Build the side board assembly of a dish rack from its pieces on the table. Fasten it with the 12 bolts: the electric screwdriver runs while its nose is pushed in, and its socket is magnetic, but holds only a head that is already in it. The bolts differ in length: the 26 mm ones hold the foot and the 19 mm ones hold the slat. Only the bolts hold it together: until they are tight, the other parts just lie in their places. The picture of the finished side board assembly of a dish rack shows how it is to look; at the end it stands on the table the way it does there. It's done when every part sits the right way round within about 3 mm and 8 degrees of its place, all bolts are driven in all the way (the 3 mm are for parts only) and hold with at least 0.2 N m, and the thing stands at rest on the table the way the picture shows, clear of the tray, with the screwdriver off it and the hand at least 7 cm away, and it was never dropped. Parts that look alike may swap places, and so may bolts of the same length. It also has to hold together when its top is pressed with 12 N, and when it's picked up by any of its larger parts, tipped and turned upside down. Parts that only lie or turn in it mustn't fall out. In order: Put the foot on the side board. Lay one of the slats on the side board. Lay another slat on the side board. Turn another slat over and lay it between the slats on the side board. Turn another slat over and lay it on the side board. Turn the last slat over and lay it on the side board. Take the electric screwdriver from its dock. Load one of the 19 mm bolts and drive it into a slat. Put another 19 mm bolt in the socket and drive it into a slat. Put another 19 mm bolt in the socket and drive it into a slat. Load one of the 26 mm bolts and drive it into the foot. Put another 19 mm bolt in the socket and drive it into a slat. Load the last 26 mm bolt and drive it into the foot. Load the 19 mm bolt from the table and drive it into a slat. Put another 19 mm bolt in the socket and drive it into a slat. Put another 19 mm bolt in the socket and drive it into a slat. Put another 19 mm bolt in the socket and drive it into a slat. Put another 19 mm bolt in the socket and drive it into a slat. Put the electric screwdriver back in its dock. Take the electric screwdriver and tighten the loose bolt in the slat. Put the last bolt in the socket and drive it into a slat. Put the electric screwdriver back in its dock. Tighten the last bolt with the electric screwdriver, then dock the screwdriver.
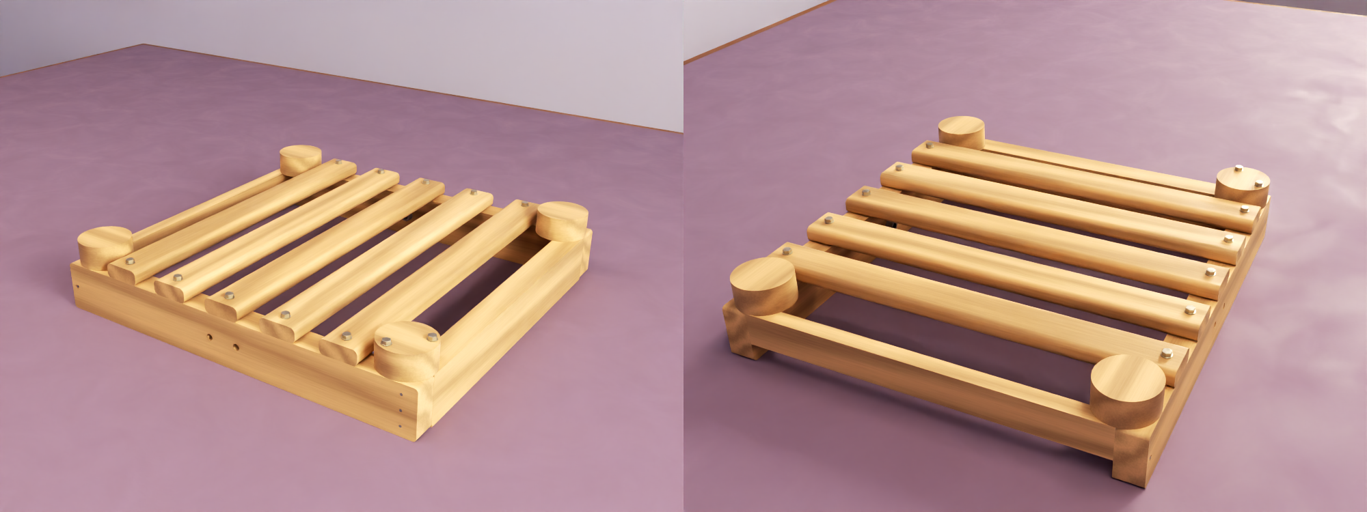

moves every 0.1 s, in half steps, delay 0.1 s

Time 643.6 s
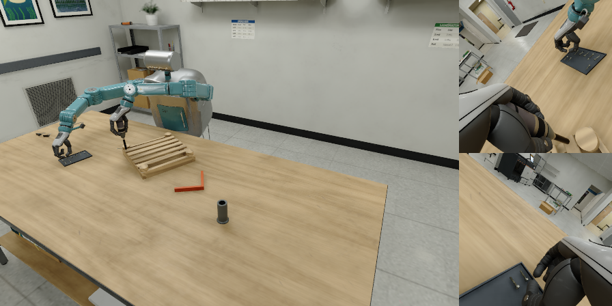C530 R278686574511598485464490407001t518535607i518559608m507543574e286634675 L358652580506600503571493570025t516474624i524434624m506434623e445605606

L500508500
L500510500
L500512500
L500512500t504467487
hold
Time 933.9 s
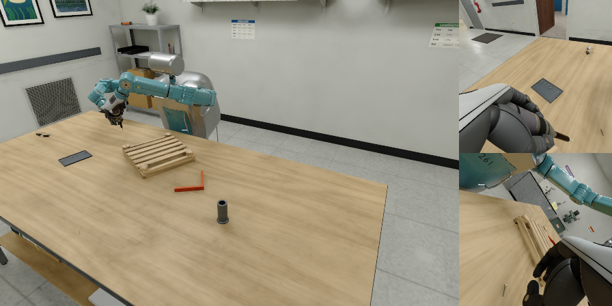C530 R328670638514595472587475457000t517536607i518559608m506544574e287631729 L356631583497588547586478547025t520473624i523432625m506433624e444608591

R500530481530548484500 L558502419479480484500
R498528477529548485500 L556502415478478486500
R500524481529548488500e500484481 L558500419477478487500
R499524483530548491500 L559500421479478489500
R497528483529544493500 L556506422479478489500
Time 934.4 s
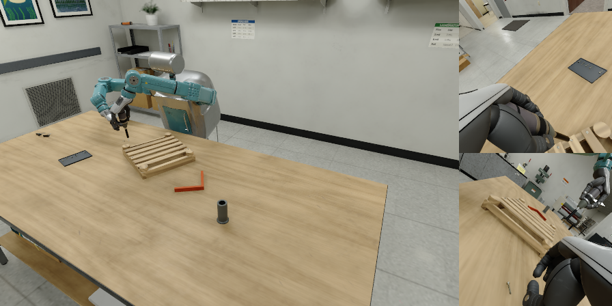C530 R328676633520598491556481419000t517536607i518559608m506544574e287629725 L372631560501596529572479566025t520473624i523432625m506433624e451604591

R497534486525538495500 L555514424479478489500
R499532490518528498500 L550516430479480491500
R501530496513518499500 L545520439481482492500
R499524497 L535524451484486495500e519504496
R498520499 L527526463489490495500
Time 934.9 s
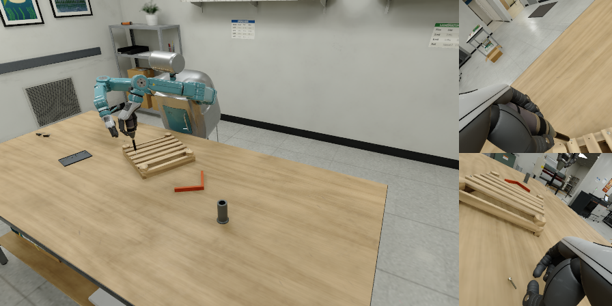C530 R328684630523597505529498404000t517536607i518559608m506544574e287627719 L386635540506599512556487582025t520473624i523432625m506433624e457604590

R502510501500500500500 L518524476492494497500
L512522486496496499500
L504518493i498517494
L501512498
L500506500
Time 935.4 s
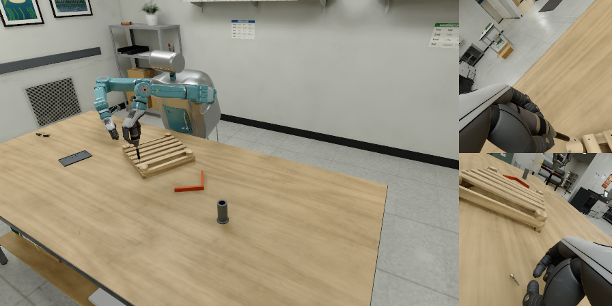C530 R328687630524597505528499404000t517536607i518559608m506544574e287627718 L391641534508600506551491586025t520473624i523432624m506433624e461607588

hold
Lm499515493
Lt501469487
Lm500515493
L500498500
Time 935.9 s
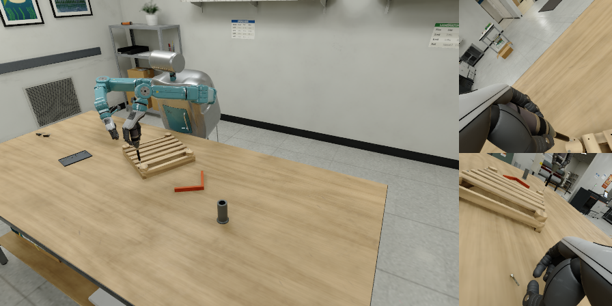C530 R328687630524597505528498404000t517536607i518559608m506544574e287627718 L391642534508600506551491586025t520473624i523432624m505433624e461607588

hold
hold
hold
hold
hold
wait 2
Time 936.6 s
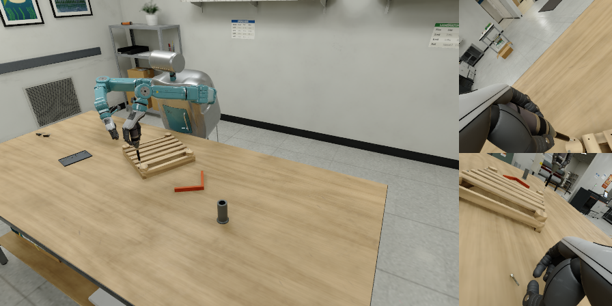C530 R328687630524597505528498404000t517536607i518559608m506544574e287627718 L391642534508600506551491586025t520473624i524432624m505433624e461607588

hold
hold
hold
hold
hold
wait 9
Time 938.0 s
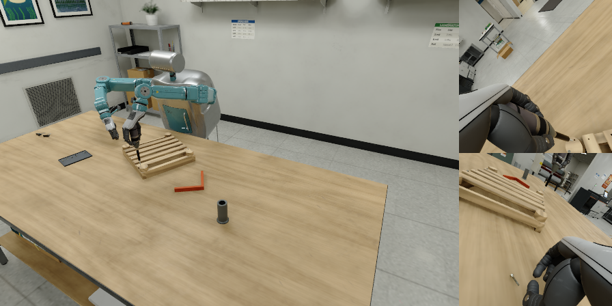C530 R328687630524597505528498404000t517536607i518559608m506544574e287627718 L391642534508600506551491586025t520473624i524432624m505433624e461607588

hold
hold
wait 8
L499500502
L496504502
L495508504500498500500
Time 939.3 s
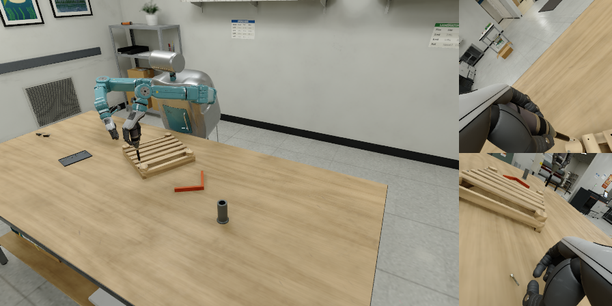C530 R328687630524597505528498404000t517536607i518559608m506544574e287627718 L391643534508600506551491586025t520473624i524432624m505433624e461607588

L496508502
L500506500
L501504498
L501504498
L498504499
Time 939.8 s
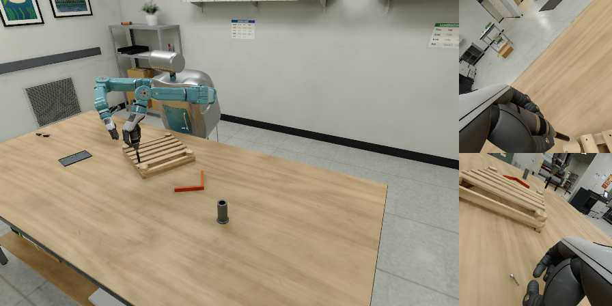C530 R328687630524597505528498404000t517536607i518559608m506544574e287627718 L390645534508600506550491586025t520473624i524432624m505433624e461608588

L500504500t500469487
L500502500
hold
L500500500
hold
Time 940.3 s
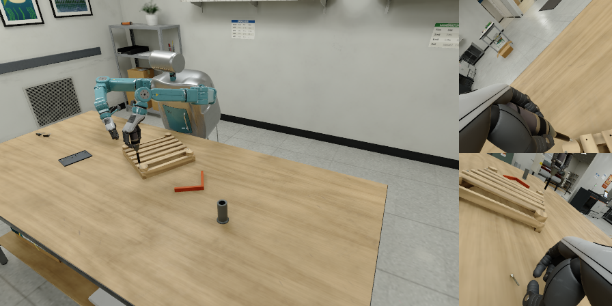C530 R328687630524597505528498404000t517536607i518559608m506544574e287627718 L390646534508600506550491586025t520473624i524432624m505433624e461609588

L500498500
hold
hold
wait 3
L500502500
L500508500m500514493
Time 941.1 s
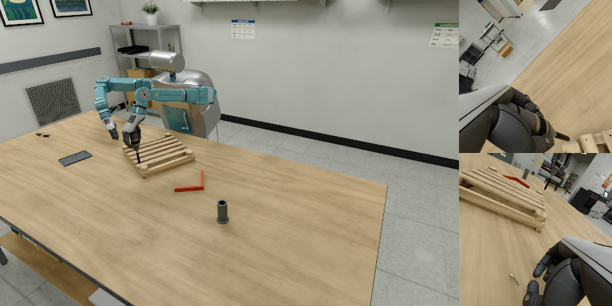C530 R328687630524597505528498404000t517536607i518559608m506544574e287627718 L390646534508600506550491586025t520473624i524432624m505433624e461609588

L500512500
L502514501
L499512502
L497506501
L498502499
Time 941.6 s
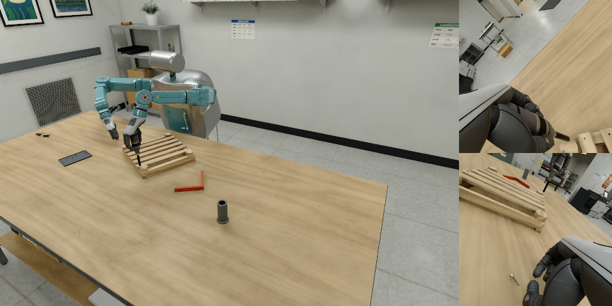C530 R328687630524597505528498404000t517536607i518559608m506544574e287627718 L390650534507600506550491586025t520473624i524432624m505433624e462611587

L502502497
L503502499
L501504503
L499504502
L498504496
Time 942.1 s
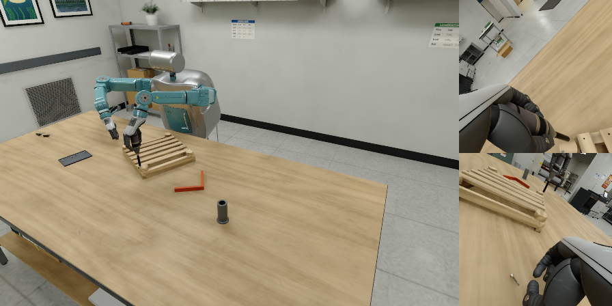C530 R328687630524597505528498404000t517536607i518559608m506544574e287627718 L390650534507600506550491586025t520473624i524433624m505433624e462611587

L499506497
L504506501e507494500
Re499498502 L503506502
L497506501
L497504501
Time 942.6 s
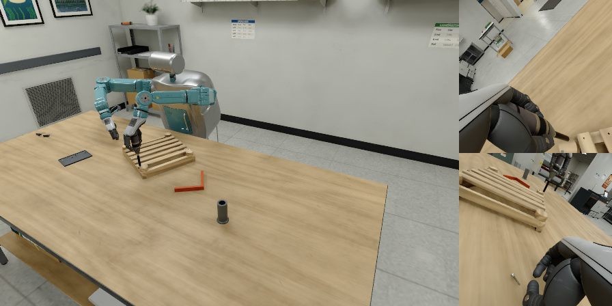C530 R328687631524597505528499404000t517536607i518559608m506544574e287628718 L390651534507600506550491586025t520473623i524433624m505433623e462610587

L500512500
R498502499 L500514500
L500514500
L501514498
L501516498
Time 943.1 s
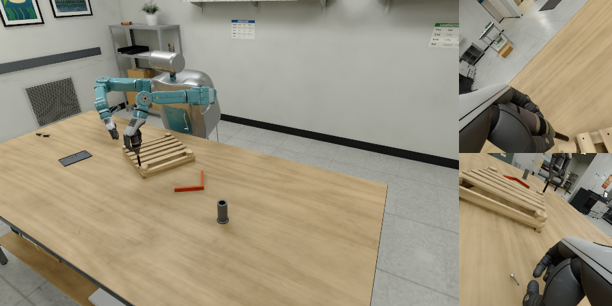C530 R328687631524597505528498404000t517536607i518559608m506544574e287627718 L390651534507600506550491586025t520473623i524433624m505433623e462610587

Lm500514494
L500516500
hold
hold
hold
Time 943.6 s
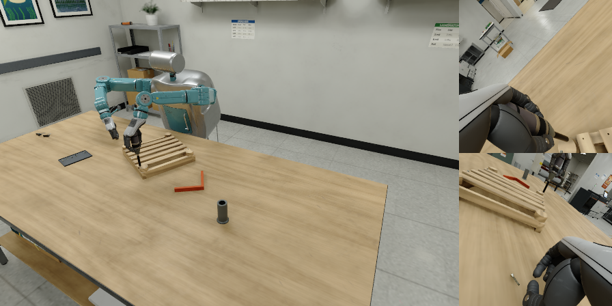C530 R328687631524597505528498404000t517536607i518559608m506544574e287627718 L390651534507600506550491586025t520473623i523433624m505434623e462610587

hold
hold
hold
hold
hold
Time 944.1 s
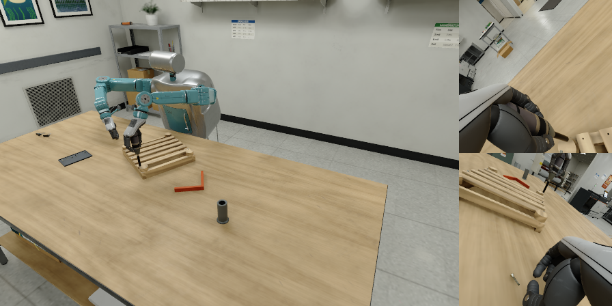C530 R328687631524597505528498404000t517536607i518559608m506544574e287627718 L390651534507600506550491586025t520473623i523433624m505433623e462610587

hold
L501514498
L501516498
hold
hold
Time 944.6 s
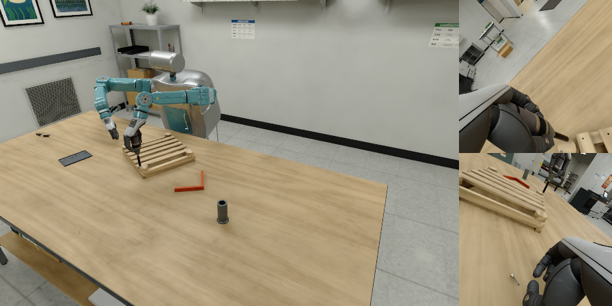C530 R328687631524597505528498404000t517536607i518559608m506544574e287627718 L390651534507600506550491586025t520473623i523433624m505434623e462610587

hold
hold
hold
hold
hold
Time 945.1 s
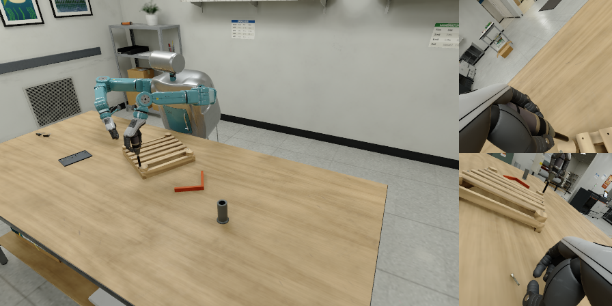C530 R328687631524597505528498404000t517536607i518559608m506544574e287627718 L390652534507600506550491586025t520473623i523433624m505434623e462610587

hold
hold
hold
hold
hold
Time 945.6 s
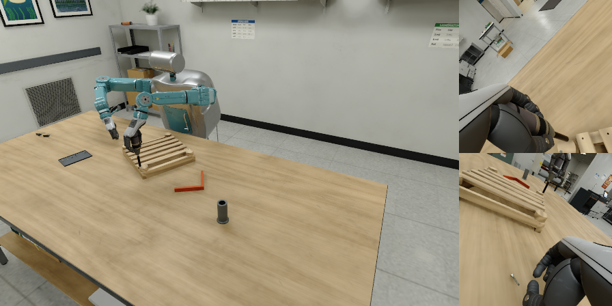C530 R328687631524597505528498404000t517536607i518559608m506544574e287627718 L390652534507600506550491586025t520473623i523433624m505434623e462610587

L501514498
L500518500
L500520500
L501522498
L501524498
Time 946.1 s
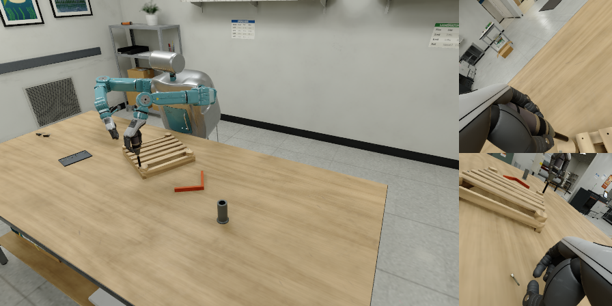C530 R328686631524597505528498404000t517536607i518559608m506544574e287627718 L390652534507600506550492586025t520473623i523433624m505434623e463610587

L503526499
hold
Lt500467486i498515496m501513495
L502526497
hold
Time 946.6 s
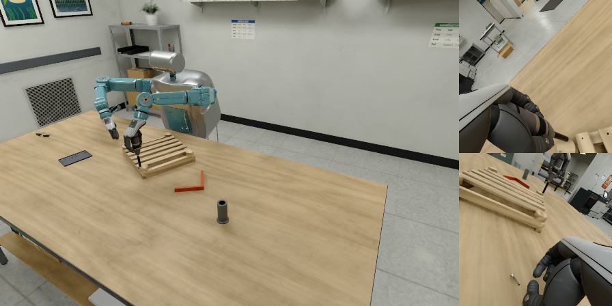C530 R328687631524597505528498404000t517536607i518559608m506544574e287627718 L390652534507600505550492586025t520473623i523433624m505433623e463610587

Li498515495
L499528497
hold
hold
hold
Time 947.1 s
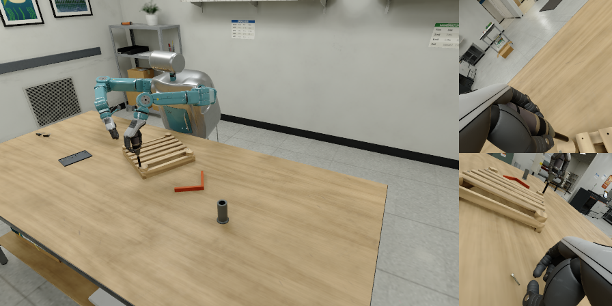C530 R328687631524597505528498404000t517536607i518559608m506544574e287627718 L390652534507600506550492586025t519473623i523433624m506433624e463611587

hold
hold
hold
hold
hold
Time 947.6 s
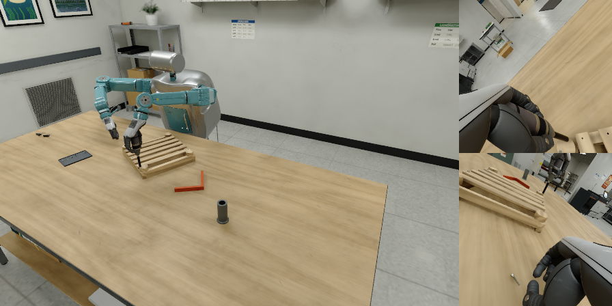C530 R328687631524597505528498404000t517536607i518559608m506544574e287627718 L390653534507600506550492586025t520473623i523433624m506433624e463611587

hold
hold
L501526498
hold
hold
